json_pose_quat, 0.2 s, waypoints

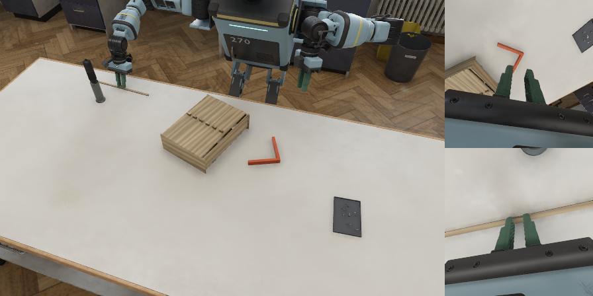R 360 -598 21, 26 -1 -96, -6 -100 0, 17. L 453 289 297, 26 0 -97, 78 59 21, 22. Base. Camera 1496 352 1107, -62 -23 -75, -32 95 -2
{"right": {"position": [0.360, -0.598, 0.021], "rotation": [0.003, 0.991, -0.032, 0.132], "gripper": 0.017}, "left": {"position": [0.453, 0.289, 0.297], "rotation": [0.115, 0.449, 0.884, 0.059], "gripper": 0.022}, "base": [0.000, 0.000, 0.000]}

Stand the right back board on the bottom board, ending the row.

{"right": {"gripper": 0.009}}
